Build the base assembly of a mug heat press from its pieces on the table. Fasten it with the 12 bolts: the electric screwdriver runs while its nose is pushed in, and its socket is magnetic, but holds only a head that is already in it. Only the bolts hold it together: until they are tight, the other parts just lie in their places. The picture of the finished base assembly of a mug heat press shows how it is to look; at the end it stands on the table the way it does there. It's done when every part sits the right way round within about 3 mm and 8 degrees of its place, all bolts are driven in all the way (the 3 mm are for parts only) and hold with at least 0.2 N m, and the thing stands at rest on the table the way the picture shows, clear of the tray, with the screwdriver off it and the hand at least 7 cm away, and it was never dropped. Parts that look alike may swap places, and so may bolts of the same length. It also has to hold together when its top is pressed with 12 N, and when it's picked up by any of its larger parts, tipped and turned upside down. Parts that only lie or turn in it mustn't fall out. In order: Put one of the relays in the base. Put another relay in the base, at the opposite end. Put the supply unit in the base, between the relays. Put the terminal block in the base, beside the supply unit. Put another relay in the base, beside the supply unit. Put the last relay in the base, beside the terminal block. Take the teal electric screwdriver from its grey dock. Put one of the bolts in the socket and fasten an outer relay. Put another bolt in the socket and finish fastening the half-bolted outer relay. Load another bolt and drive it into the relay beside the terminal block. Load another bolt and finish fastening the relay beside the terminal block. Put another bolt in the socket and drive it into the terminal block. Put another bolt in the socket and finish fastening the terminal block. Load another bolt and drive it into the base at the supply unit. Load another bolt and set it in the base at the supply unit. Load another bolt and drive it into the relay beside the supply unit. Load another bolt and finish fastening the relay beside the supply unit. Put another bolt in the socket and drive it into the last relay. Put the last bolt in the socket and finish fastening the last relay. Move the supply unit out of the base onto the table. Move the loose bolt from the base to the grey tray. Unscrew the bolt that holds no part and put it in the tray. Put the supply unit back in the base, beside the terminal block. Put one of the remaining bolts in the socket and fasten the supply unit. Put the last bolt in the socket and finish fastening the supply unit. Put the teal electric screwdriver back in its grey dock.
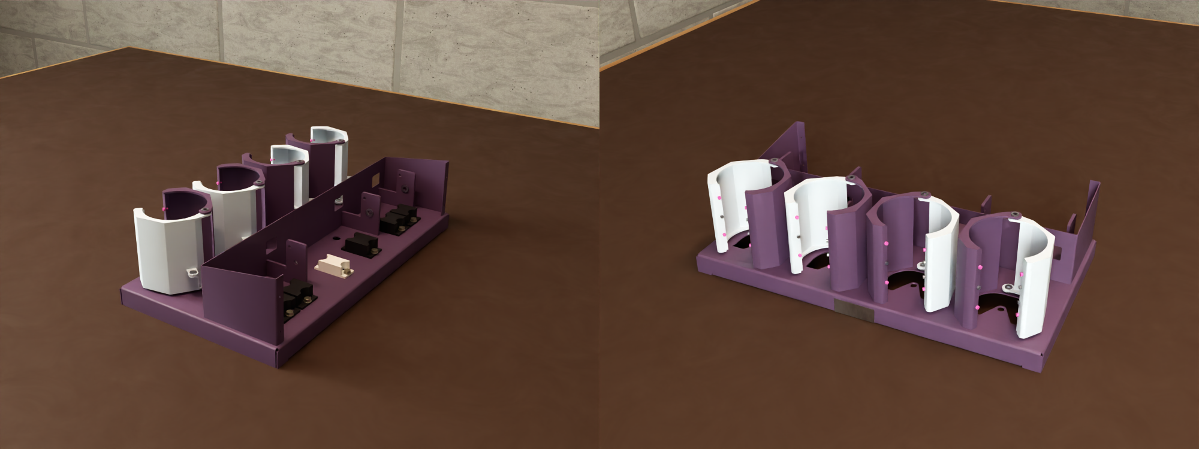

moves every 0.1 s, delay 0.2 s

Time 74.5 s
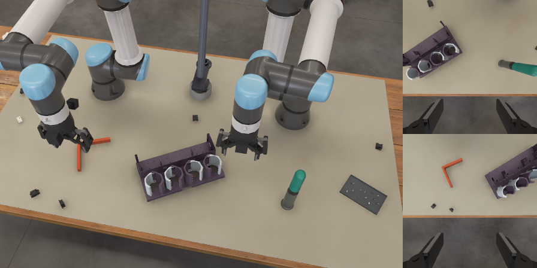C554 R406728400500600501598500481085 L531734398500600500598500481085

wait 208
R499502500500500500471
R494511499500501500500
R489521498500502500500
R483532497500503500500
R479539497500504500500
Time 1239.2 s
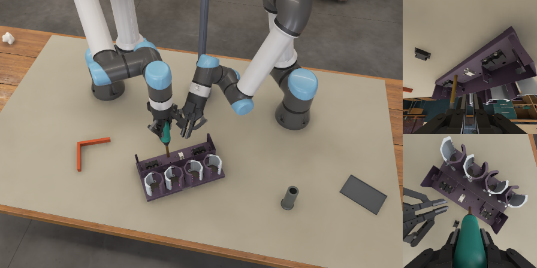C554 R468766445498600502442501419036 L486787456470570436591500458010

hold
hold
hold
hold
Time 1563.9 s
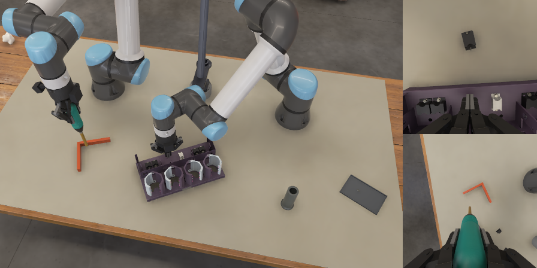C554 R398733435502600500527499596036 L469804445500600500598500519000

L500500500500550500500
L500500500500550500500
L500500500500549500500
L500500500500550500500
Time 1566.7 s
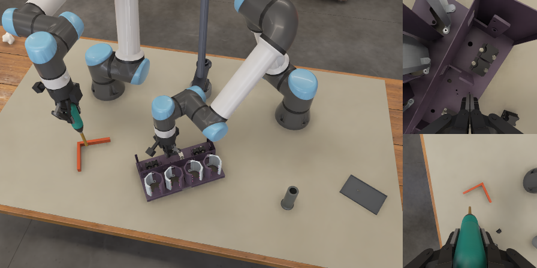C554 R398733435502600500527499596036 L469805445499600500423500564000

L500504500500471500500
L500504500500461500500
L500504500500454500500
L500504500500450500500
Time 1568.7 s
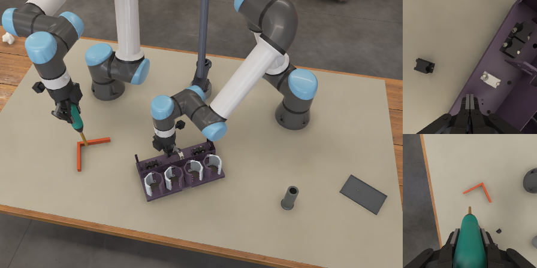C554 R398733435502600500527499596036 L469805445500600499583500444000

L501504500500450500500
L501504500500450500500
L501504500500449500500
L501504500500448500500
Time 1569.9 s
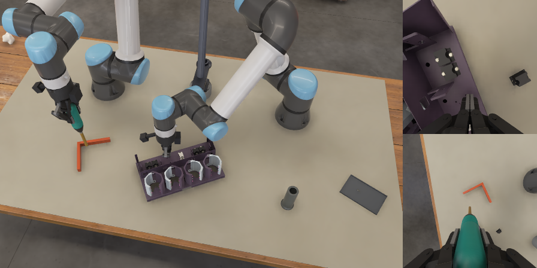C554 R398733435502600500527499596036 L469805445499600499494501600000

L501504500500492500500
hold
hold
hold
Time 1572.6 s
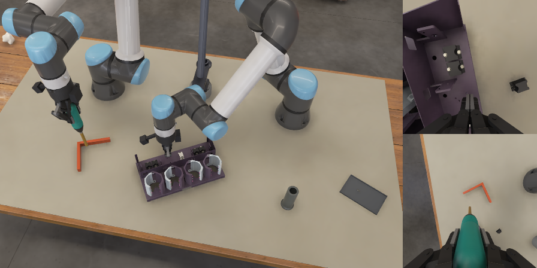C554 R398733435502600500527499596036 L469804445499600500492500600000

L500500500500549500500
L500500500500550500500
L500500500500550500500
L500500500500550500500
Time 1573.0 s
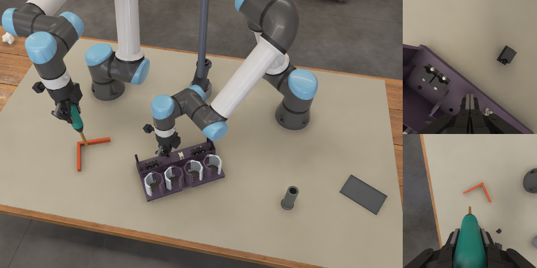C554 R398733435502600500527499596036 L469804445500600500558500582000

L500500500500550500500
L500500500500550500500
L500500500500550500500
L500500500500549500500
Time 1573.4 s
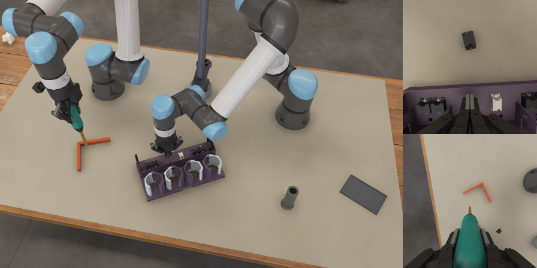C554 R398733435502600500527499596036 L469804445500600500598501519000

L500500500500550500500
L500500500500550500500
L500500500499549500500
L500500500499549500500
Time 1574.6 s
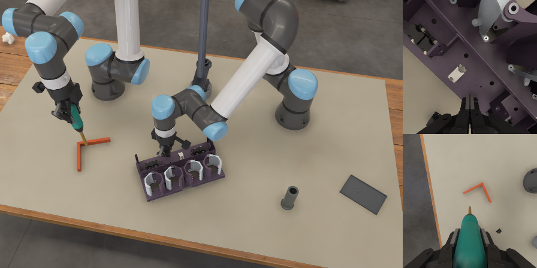C554 R398733435502600500527499596036 L469804445499600500453499412000

L500500500500550500500
L500500500500550500500
L500500500500550500500
L500500500500550500500
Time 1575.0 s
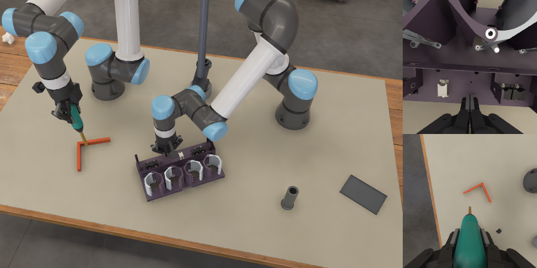C554 R398733435502600500527499596036 L469804445499600500405500468000

L500500500500547500500
L500500500500543500500
L500500500500532501500
L500500500500522501500
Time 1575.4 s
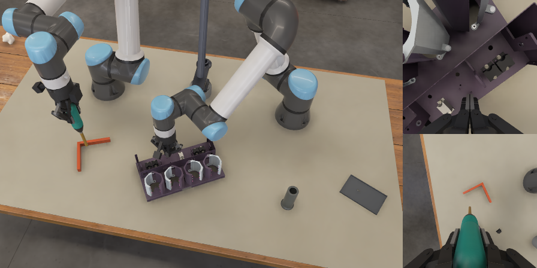C554 R398733435502600500527499596036 L469804445500600500408500540000

L500501500500512500500
L500502500
L500502500
L500502500
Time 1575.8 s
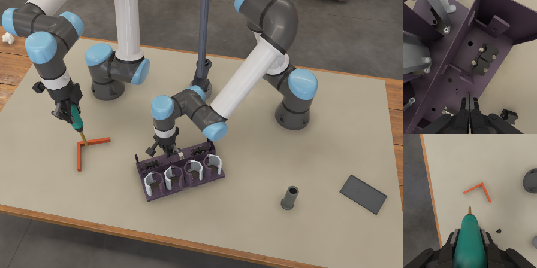C554 R398733435502600500527499596036 L469805445500600500423500564000

L500503500
L500504500
L500504500500496500500
L500504500500489500500
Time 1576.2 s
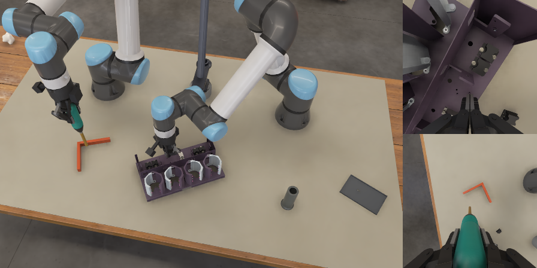C554 R398733435502600500527499596036 L469805445500600500423500564000

L500504500500478500500
L500504500500466500500
L500504500500457500500
L500504500500453500500
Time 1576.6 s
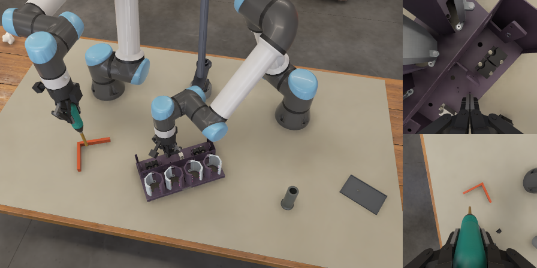C554 R398733435502600500527499596036 L469805445500600500410500544000

L500504500500450500500
L500504500500450500500
L500504500500450500500
L500504500500449499500
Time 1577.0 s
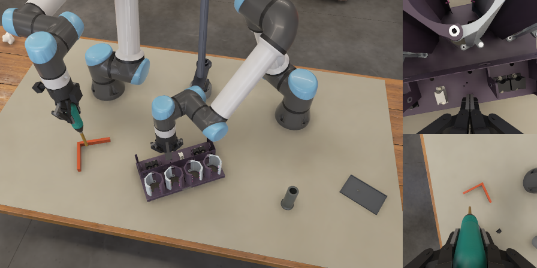C554 R398733435502600500527499596036 L469805445499600500403499475000

L500504500500449499500
L500504500500449500500
L501504500500449500500
L501504500500450500500
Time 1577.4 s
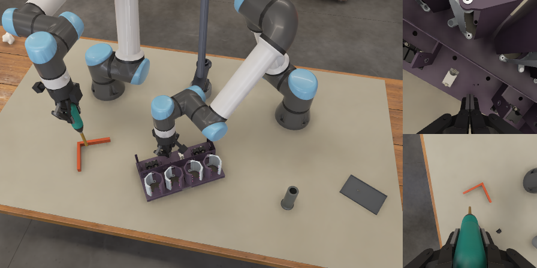C554 R398733435502600500527499596036 L469805445500600500447500415000

L500504500500449500500
L500504500500449500500
L501504500500449500500
L501504500500450500500
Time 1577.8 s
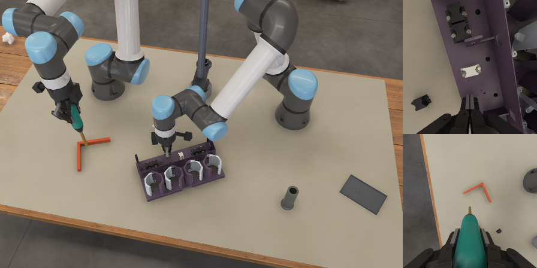C554 R398733435502600500527499596036 L469805445499600499519499402000

L501504500500449500500
L500504500501449500500
L500504500501449500500
L501504500500450500500
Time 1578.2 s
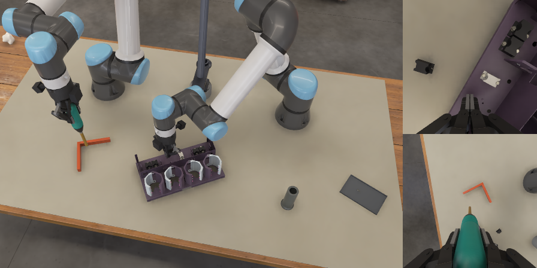C554 R398733435502600500527499596036 L469805445499600499581500442000

L501504500500449500500
L500504500500449500500
L500504500500449499500
L500504500500449500500
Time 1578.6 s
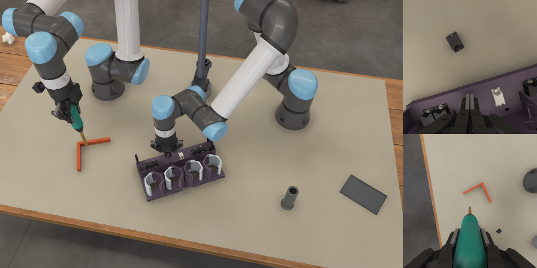C554 R398733435502600500527499596036 L469805445499600499599501513000

L500504500500449500500
L500504500500449500500
L500504500500450500500
L500504500500449500500
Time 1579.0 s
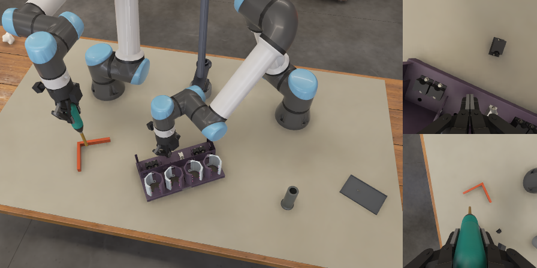C554 R398733435502600500527499596036 L469805445500600500563500578000

L500504500500452500500
L500504501500456500500
L500504501500466500500
L500504500500477500500
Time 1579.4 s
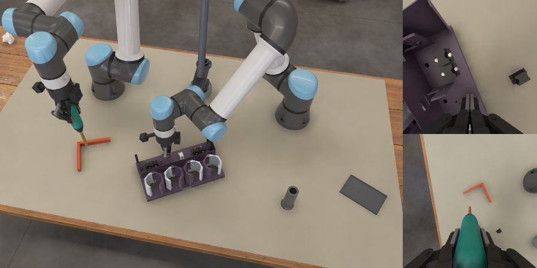C554 R398733435502600500527499596036 L469805445500600500495500600000

L500504500500487500500
hold
hold
hold
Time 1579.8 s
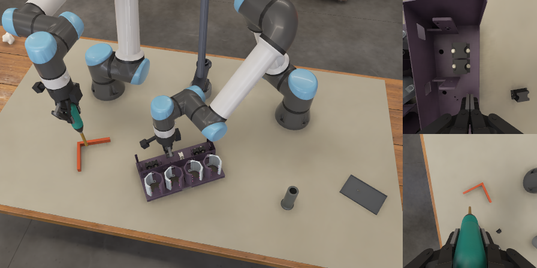C554 R398733435502600500527499596036 L469805445500600500466500594000

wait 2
L500503500
L500502500
L500501500500501500500
L500499500
L500498500
L500497500
hold
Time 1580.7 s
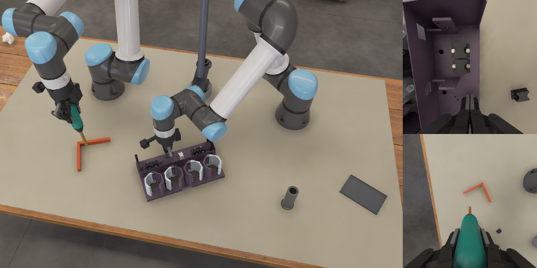C554 R398733435502600500527499596036 L469805445500600500467500594000

L500500500
hold
hold
hold
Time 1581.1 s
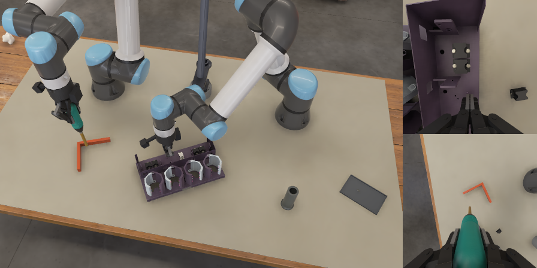C554 R398733435502600500527499596036 L469804445500600500467500594000

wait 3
L500500500500502500500
L500499500500507500500
L500499500500515501500
L500499500500527501500
L500500500500537500500
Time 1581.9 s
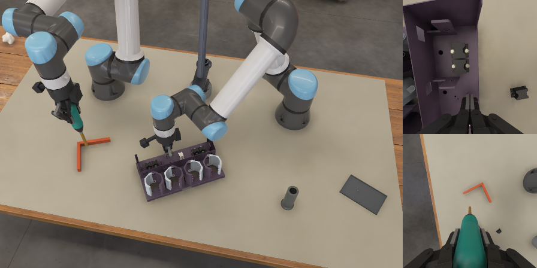C554 R398733435502600500527499596036 L469804445500600500471500596000

L500500500500544500500
L500501500500547500500
L500500500500549500500
L500500500500550500500
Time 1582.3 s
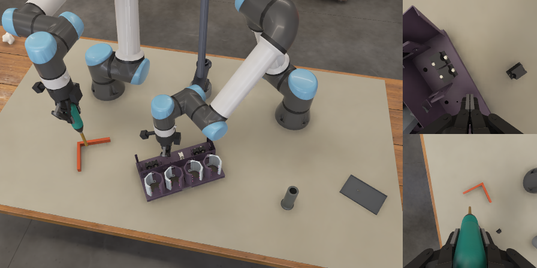C554 R398733435502600500527499596036 L469804445500600500523500597000

L500500500500549500500
L500500500500549500500
L500500500500550500500
L500500500500550500500
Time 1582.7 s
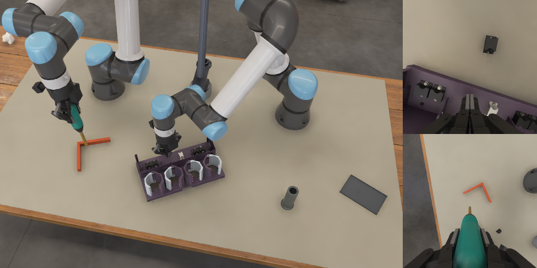C554 R398733435502600500527499596036 L469804445500600500583500556000

L500500500500549500500
L500500500500549500500
L500500500500550500500
L500500500500550500500
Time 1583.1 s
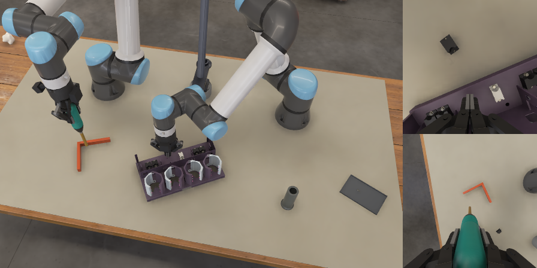C554 R398733435502600500527499596036 L469804445500600500599500484000

L500500500500550500500
L500500500500549500500
L500500500500549500500
L500500500500550500500
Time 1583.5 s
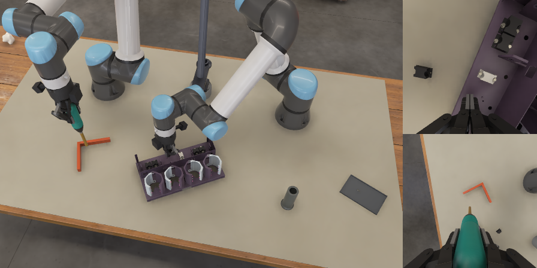C554 R398733435502600500527499596036 L469804445500600500560500420000

L500500500500550500500
L500500500500549500500
L500500500500549500500
L500500500500549500500
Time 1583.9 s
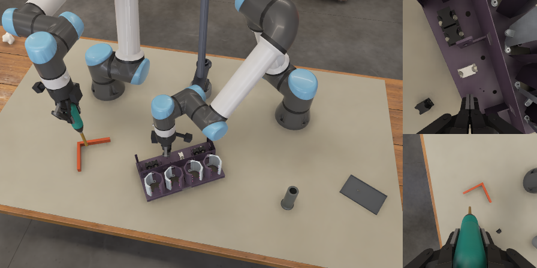C554 R398733435502600500527499596036 L469804445500600500490500401000

L500500500500550500500
L500500500500550500500
L500500500500550500500
L500500500500550500500
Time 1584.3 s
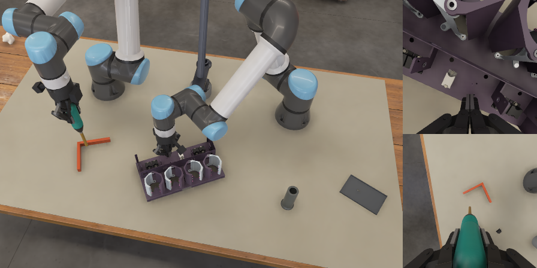C554 R398733435502600500527499596036 L469804445500600500425500434000

L500500500500550501500
L500500500500549501500
L500500500500545500500
L500500500500539500500
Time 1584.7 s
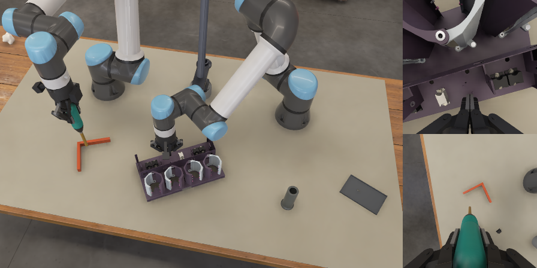C554 R398733435502600500527499596036 L469804445500600500400500504000

L500500500500528500500
L500500500500518500500
L500502500500509500500
L500503500
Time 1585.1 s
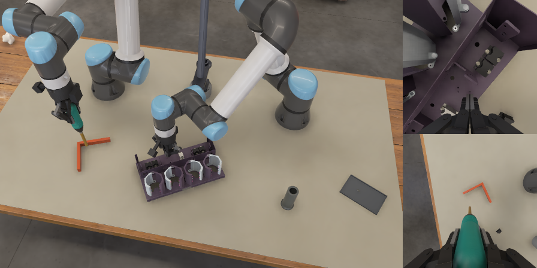C554 R398733435502600500527499596036 L469804445500600500418500558000

L500503500
L500503500
hold
L500504500500498500500
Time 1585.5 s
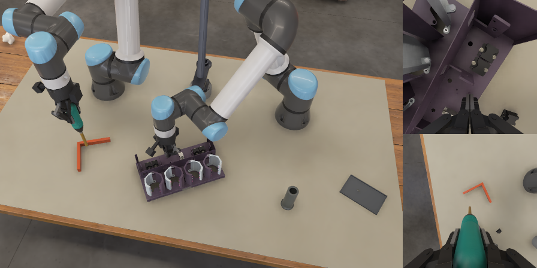C554 R398733435502600500527499596036 L469805445500600500423500564000

L500504500500493500500
L500504500500485500500
L500504500500473500500
L500504500500463500500
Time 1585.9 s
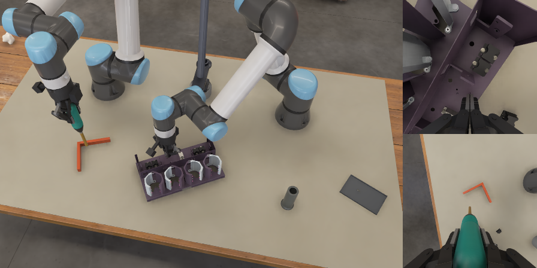C554 R398733435502600500527499596036 L469805445500600500420500561000

L500504500500455500500
L500504500500451500500
L500504500500450500500
L500504500500449500500
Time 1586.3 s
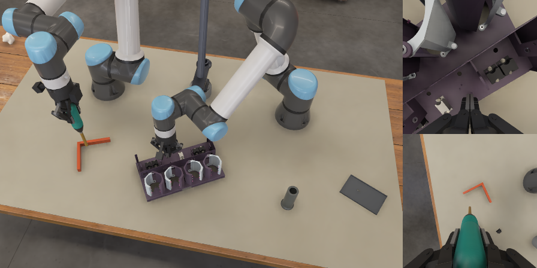C554 R398733435502600500527499596036 L469805445499600500401499514000

L500504500500449500500
L501504500500449499500
L501504500500449499500
L500504500500449500500
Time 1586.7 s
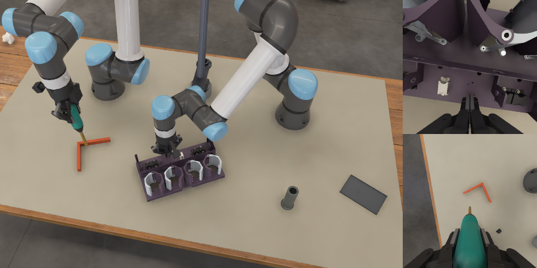C554 R398733435502600500527499596036 L469805445499600500418499442000

L500504500500450500500
L501504500500449500500
L501504500500449500500
L500504500500449500500
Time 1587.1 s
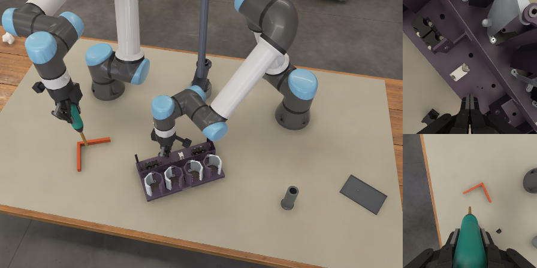C554 R398733435502600500527499596036 L469805445499600499480499402000

L500504500500450499500
L501504500501449500500
L501504500500449500500
L501504500500450500500
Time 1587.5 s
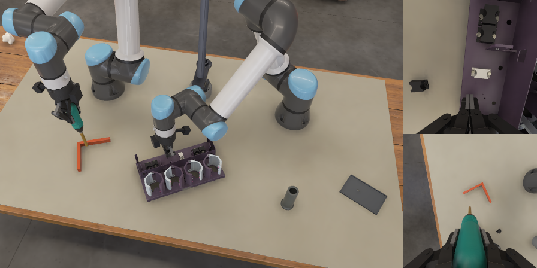C554 R398733435502600500527499596036 L469805445500600499553499415000

L501504500500449500500
L501504500500449500500
L501504500500449500500
L501504500501449500500
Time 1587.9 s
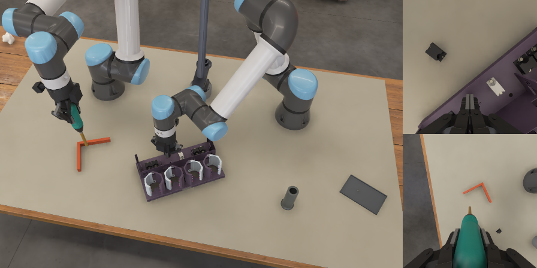C554 R398733435502600500527499596036 L469805445499600499597500474000

L501504500501449500500
L500504500500448499500
L500504501500450499500
L501504501500449500500
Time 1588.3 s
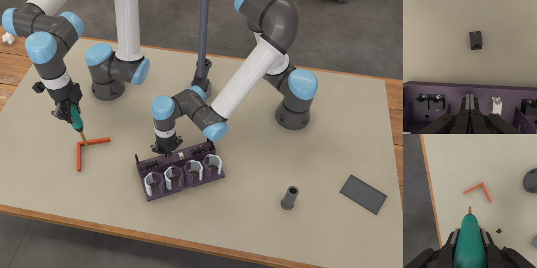C554 R398733435502600500527499596036 L469805445499600500588501548000

L501504500500449500500
L500504500500451500500
L500504501500453500500
L500504501500459500500
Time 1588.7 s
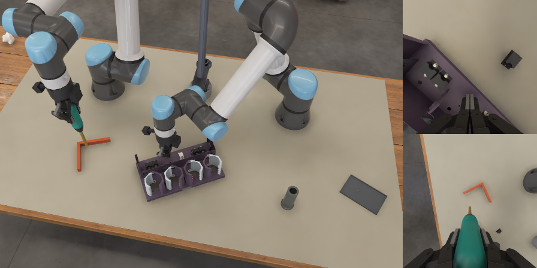C554 R398733435502600500527499596036 L469805445500600500531500595000

L500504500500470500500
L500504500500481500500
L500504500500490500500
hold
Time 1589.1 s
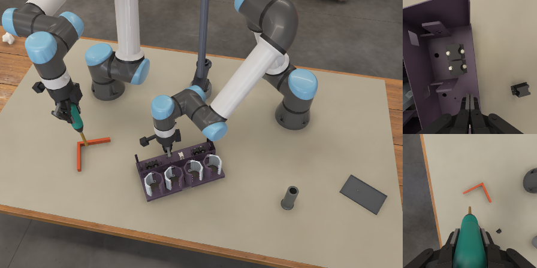C554 R398733435502600500527499596036 L469805445500600500474500596000

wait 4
L500503500
L500501500500500500500
L500500500
L500498500
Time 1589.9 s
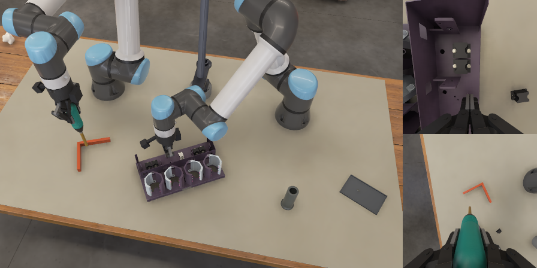C554 R398733435502600500527499596036 L469805445500600500466500594000

L500497500
hold
hold
hold
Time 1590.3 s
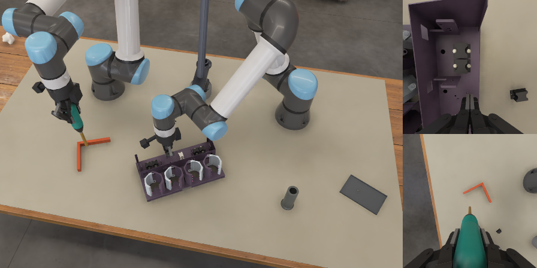C554 R398733435502600500527499596036 L469804445500600500466500594000

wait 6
L500500500500502500500
L500500500500508500500
L500500500500517500500
L500500500500528500500
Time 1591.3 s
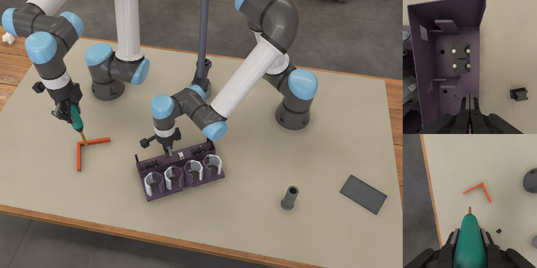C554 R398733435502600500527499596036 L469804445500600500468500595000

L500500500500538500500
L500500500500545500500
L500500500500548500500
L500500500500549500500
